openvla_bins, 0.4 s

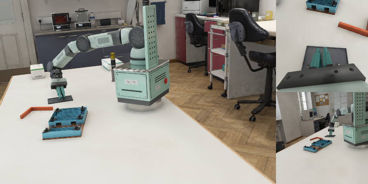R -465 28 1880, 33 83 -45, -87 9 -49, 11. Camera 1347, -6 -95 -30

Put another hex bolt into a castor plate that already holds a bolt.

128 131 129 128 128 128 29
